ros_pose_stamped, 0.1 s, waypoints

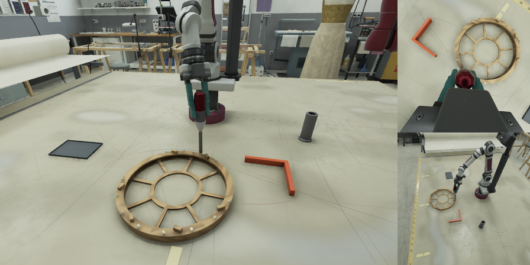R 339 33 170, 30 18 -94, 50 -87 -1, 32. Camera 882 136 418, -85 -17 -49, -19 98 -1
pose: {position: {x: 0.3388, y: 0.0326, z: 0.1700}, orientation: {x: -0.951, y: -0.254, z: -0.170, w: 0.050}}
gripper: {position: 0.0318}

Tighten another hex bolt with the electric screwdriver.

pose: {position: {x: 0.3399, y: 0.0341, z: 0.1622}, orientation: {x: -0.951, y: -0.252, z: -0.173, w: 0.045}}
gripper: {position: 0.0005}
